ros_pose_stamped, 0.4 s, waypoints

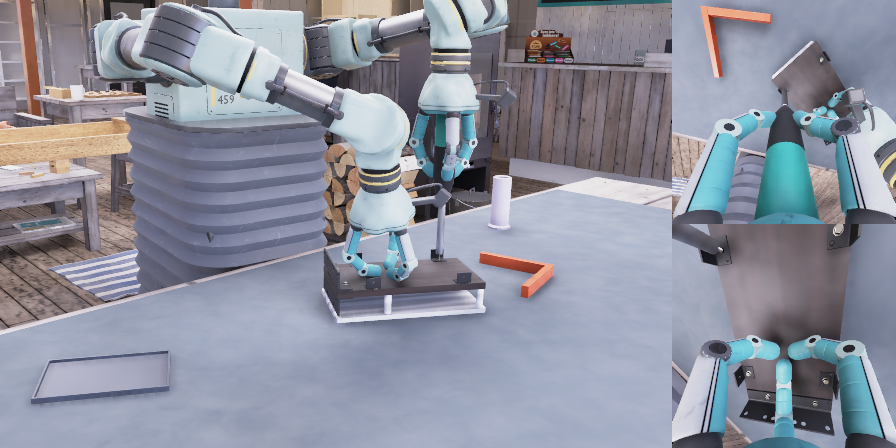R 537 0 49, -12 21 -97, 50 -83 -24, 12, tips 0 -14 133, 12 7 133, -12 7 133. L 534 116 197, 0 0 -100, 82 -57 0, 21, tips 0 19 146, 15 -9 146, -17 -9 146. Base. Camera 1268 -629 389, -78 57 -26, 59 81 1
right_pose: {position: {x: 0.5367, y: 0.0000, z: 0.0490}, orientation: {x: -0.957, y: -0.262, z: 0.030, w: 0.117}}
right_gripper: {position: 0.0121}
right_thumb: {thumb_x: 0.0000, thumb_y: -0.0142, thumb_z: 0.1328}
right_index: {index_x: 0.0120, index_y: 0.0069, index_z: 0.1329}
right_middle: {middle_x: -0.0122, middle_y: 0.0069, middle_z: 0.1328}
left_pose: {position: {x: 0.5343, y: 0.1165, z: 0.1972}, orientation: {x: -0.886, y: -0.463, z: 0.000, w: 0.001}}
left_gripper: {position: 0.0212}
left_thumb: {thumb_x: 0.0000, thumb_y: 0.0191, thumb_z: 0.1456}
left_index: {index_x: 0.0149, index_y: -0.0089, index_z: 0.1457}
left_middle: {middle_x: -0.0168, middle_y: -0.0095, middle_z: 0.1455}
base: {forward: 0.0000, left: 0.0000, turn_left: 0.000}

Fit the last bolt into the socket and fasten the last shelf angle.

right_pose: {position: {x: 0.5352, y: -0.0012, z: 0.0412}, orientation: {x: -0.957, y: -0.262, z: 0.034, w: 0.119}}
right_gripper: {position: 0.0164}
right_thumb: {thumb_x: 0.0000, thumb_y: -0.0134, thumb_z: 0.1329}
right_index: {index_x: 0.0130, index_y: 0.0099, index_z: 0.1339}
right_middle: {middle_x: -0.0143, middle_y: 0.0110, middle_z: 0.1367}
left_pose: {position: {x: 0.5350, y: 0.1173, z: 0.1946}, orientation: {x: -0.886, y: -0.463, z: 0.000, w: 0.002}}
left_gripper: {position: 0.0065}
left_thumb: {thumb_x: -0.0020, thumb_y: -0.0039, thumb_z: 0.1326}
left_index: {index_x: -0.0071, index_y: 0.0041, index_z: 0.1316}
left_middle: {middle_x: 0.0142, middle_y: 0.0125, middle_z: 0.1176}
